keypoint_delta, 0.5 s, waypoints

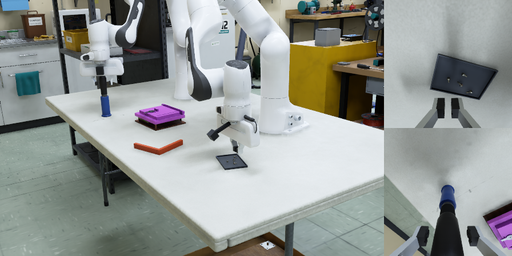R -434 392 1965, 0 100 0, 100 0 1, 56. L 130 499 1306, 0 100 0, -47 0 88, 9. Camera 555, -1 31 95, 100 4 0

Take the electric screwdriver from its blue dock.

R500500500531499500468499499 L500500500498500504502500496
